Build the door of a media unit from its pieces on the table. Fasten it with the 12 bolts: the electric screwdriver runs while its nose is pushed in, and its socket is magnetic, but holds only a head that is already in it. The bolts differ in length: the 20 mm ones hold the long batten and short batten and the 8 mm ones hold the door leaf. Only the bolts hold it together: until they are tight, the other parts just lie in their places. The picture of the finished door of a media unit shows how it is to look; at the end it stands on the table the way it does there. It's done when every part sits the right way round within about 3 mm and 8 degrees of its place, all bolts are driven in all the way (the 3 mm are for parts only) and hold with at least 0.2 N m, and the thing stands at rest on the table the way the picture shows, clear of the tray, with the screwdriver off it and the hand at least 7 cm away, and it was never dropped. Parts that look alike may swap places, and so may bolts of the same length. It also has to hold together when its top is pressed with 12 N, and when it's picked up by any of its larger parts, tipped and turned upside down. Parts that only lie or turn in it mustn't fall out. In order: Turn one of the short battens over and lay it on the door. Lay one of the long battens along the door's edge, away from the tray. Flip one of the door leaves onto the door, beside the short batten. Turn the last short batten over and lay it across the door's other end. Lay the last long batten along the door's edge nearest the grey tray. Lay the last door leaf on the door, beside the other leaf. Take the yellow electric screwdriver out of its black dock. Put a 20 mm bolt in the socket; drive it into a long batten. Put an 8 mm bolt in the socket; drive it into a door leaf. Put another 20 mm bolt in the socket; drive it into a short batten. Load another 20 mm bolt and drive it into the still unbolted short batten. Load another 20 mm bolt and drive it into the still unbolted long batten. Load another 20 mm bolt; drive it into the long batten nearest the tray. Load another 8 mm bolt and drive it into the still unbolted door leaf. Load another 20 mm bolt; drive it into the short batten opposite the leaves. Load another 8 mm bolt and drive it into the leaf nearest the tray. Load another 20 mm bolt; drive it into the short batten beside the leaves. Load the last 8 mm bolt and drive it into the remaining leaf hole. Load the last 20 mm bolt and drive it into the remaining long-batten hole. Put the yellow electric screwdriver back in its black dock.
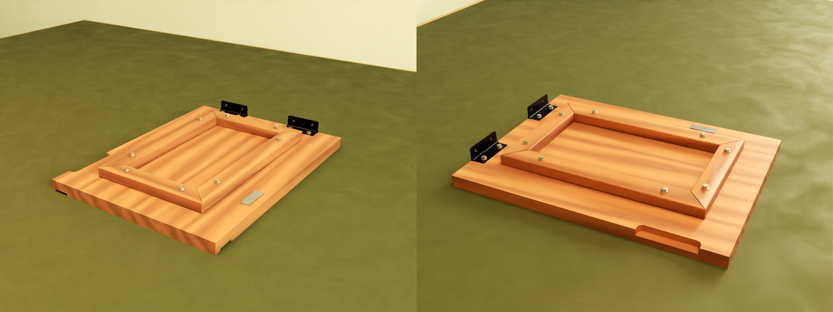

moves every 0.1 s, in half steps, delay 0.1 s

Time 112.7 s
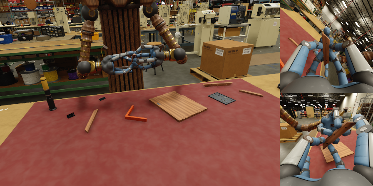C526 R486580511599500516512571430018t500482678i616500677m500519678r384500677e379613591 L493571503402498479502400500031t500525678i526499678m502474678r475501678e585599616

Rt500505498m501492496
Rt500502499m500497498 Li493505497r506496497
Rt500499500m500501500
Rm500501500
Rt500498500m500502500
Rt500498500m500502500
Rt500495500i502500499m500504500r498500499 Li492506496m495508496
Rt500492500i515500492m500507500r484500492
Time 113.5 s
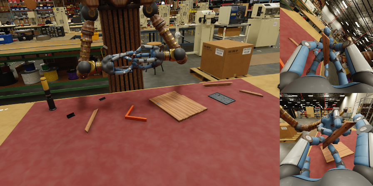C526 R486580511599500516512571430023t500479678i616500677m500522678r384500677e379613591 L493571503402498479502400500031t500525678i526499678m501474678r475501678e585599616

Rt500493500i517500491r480500489 Lr506495497
Ri519500488r478500486 Lm495507497
Rt500498500i516500489r485500489
Ri513500490m500501500r492500493 Li493506497
Ri508500493r495500495
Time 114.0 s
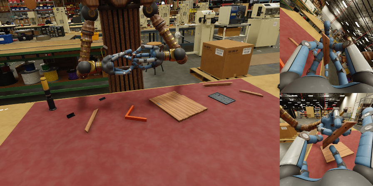C526 R486580511599500516512571430038t500471678i637500665m500529678r360500663e379613591 L493571503402498479502400500031t500525678i526499678m501474678r475501678e585599616

Ri503500497r495500496
Ri505500496r494500495
Ri503500497r497500497
Ri504500496r496500496
Rr498500498 Lm494507497
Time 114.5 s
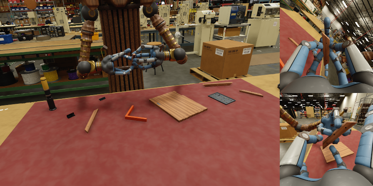C526 R486580511599500516512571430039t500471678i644500659m500529678r356500660e379613591 L493571503402498479502400500031t500525678i526499678m501474678r475501678e585599616

Lr506494497
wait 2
Lm494508496
Lt501495498
Lt501495498
Lt501495498
Lt501495498
Lt501495498
R494500503 L502498504t501495498
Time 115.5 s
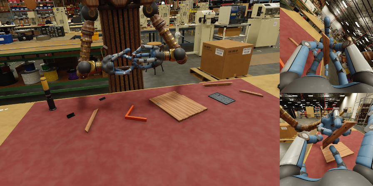C526 R486580511599500516512571430039t500471678i646500657m500529678r354500658e379613591 L493571503402498479502400500031t500525678i526499678m501474678r475501678e585599616

R486500502 L505498505t501495498
R472498499 L509498505t501495497
R455498495 L515500504500502498500t501495497
R437500492e469492496 L524504501499502494500t501495497
R422500489500498502500 L532512496499500488500t501495498
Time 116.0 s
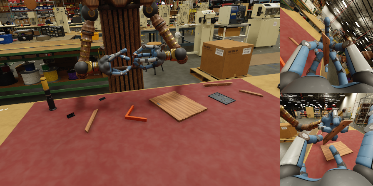C526 R480580510599500516512571430039t500471678i646500657m500529678r354500658e378613593 L495571503402499479501400500031t500525678i526499678m501474678r475501678e586599616

R420500491499498508500 L541522491500500480500t501495498
R429496494496498517500 L550532484498502470500t501495498
R445494495494500531500 L562542476497504462500t501495498
R463494496493500543500 L567548470496504454500t501495498
R482492500492498553500 L569550468496504450500t501495498
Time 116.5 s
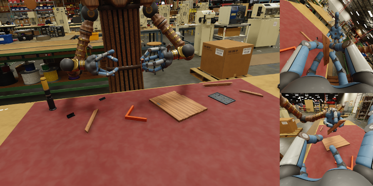C526 R461580507598513516502570429039t500471678i646500657m500529678r354500658e366608590 L508579499404520481479402501031t500525678i526499678m501474678r475501678e597590612

R496492502489498562500e423422413 L567552470496506450500t501495498e557418453
R502492504488500564500 L565552468496506452500t501495498m494507497
R504490503490500564500 L562550466498508454500t501495498
R504492503490500564500 L561550468498508454500t501495498
R506494501489500562500 L563550470498508454500t501495497i492506496e524428449
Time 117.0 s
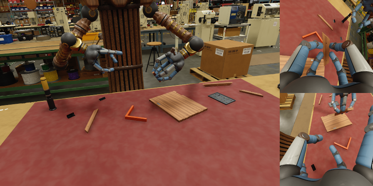C526 R458581507575565514467554423039t500471678i646500657m500529678r354500658e346586566 L527595490421559485440420507031t500525678i526499678m501474678r474501678e610569600

R508494503489500562500 L565552470498510454500t501495497
R506494503488500564500e529372374 L569554470500510452500t501495497
R506494503487500562500 L569556468502510451500t501495498
R506496503491500556500 L567556468502512451500t501495498
R504496503493500543500e558412427 L565558468504514451500t501495498e479444430
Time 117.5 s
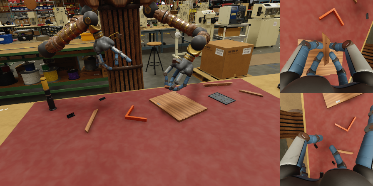C526 R459581507521598504443515419039t500471678i646500657m500529678r354500658e353549529 L548613480455589493411456515031t500525678i526499678m501474678r474501678e613549583

R502496504494500531500e536416447 L565558468504514451500t501495498
R498498502496500519500e520432467 L559556469504512453500t501495498
L549556474503510459500t501495498
L538552481502508469500t501495498
L523546489502506480500t501495498
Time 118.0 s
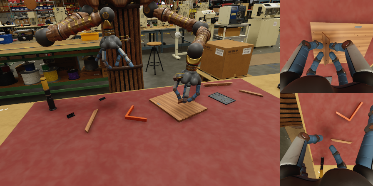C526 R459581507500600500441500419039t500471678i646500657m500529678r354500658e359535521 L565628472490599500403490524031t500525678i526499678m501474678r474501678e607541570

L509536493501504488500t501495498
L500524498t501495498
L498514502t501495498
Lt501495497
Lt501495497
